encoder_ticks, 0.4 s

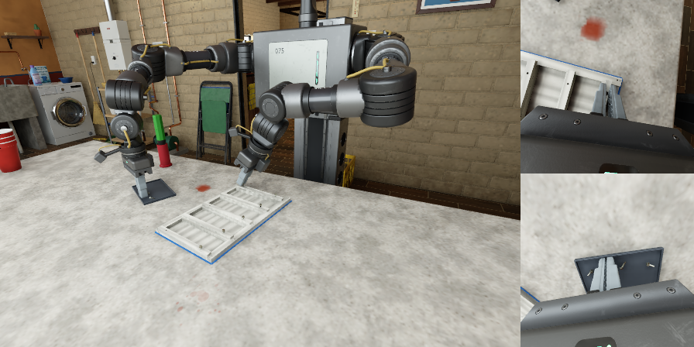R joints 91 23 -112 69 -70 9 153, 618 -262 15, 0 0 -100, -28 -96 0, 2. L joints 79 18 -95 111 -56 -13 86, 433 -24 36, 2 -50 -87, -100 0 -2, 6. Torso joints 650. Base. Camera 1031 457 388, -75 -52 -40, -56 83 -3
3089,2313,772,2831,1249,2152,3787,2,2947,2257,972,3315,1413,1897,3023,6,650,0,0,2048

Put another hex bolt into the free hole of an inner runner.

3087,2312,771,2829,1251,2151,3787,0,2945,2257,971,3313,1414,1896,3020,21,650,0,0,2048
